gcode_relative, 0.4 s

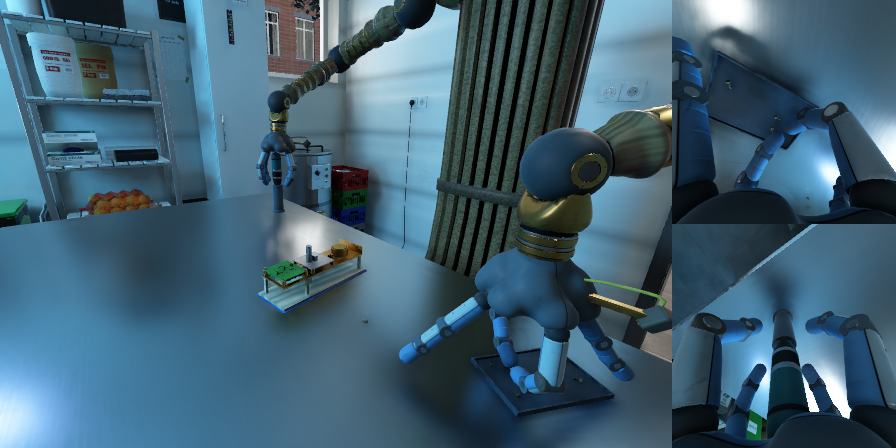R 414 -575 126, 7 0 -100, 97 25 7, 89, tips 0 -54 179, 54 0 179, 0 55 179, -54 0 179. L 540 393 19, 0 0 -100, 65 76 0, 8, tips 0 14 163, 140 0 163, 0 -14 163, -146 0 158. Base. Camera 945 519 345, -57 -76 -32, -80 60 1

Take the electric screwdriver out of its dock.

T1 G91 G1 X-0.1 Y-0.5 Z34.6 A0.0 B0.0 C0.0 S89.6
T2 G91 G1 X0.0 Y0.0 Z0.0 A0.0 B0.0 C0.0 S7.8
